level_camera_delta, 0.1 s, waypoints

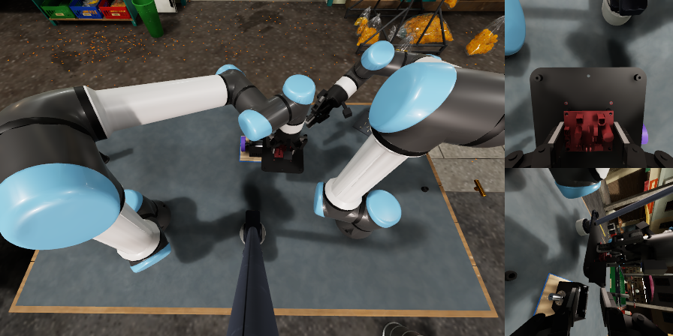R 228 615 494, -71 41 -57, -43 -90 -12, 31. L 114 626 370, 0 100 0, -100 0 8, 62. Camera 842, 0 90 43, 100 0 0

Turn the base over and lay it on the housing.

R502513477491495526503 L528493480500526500490
